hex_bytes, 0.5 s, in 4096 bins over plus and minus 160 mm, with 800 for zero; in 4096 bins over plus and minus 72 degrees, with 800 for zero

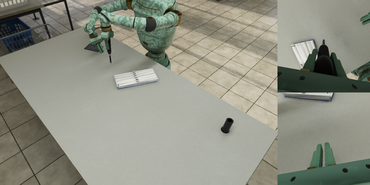R -314 874 1390, 45 75 -48, -74 0 -68, 8. L -223 726 1222, 0 100 0, 18 0 98, 34. Base. Camera 965, -1 70 72, 100 1 0

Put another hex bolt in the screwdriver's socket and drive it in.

3026C854674F50D982EB551D325918800800800C73800800800
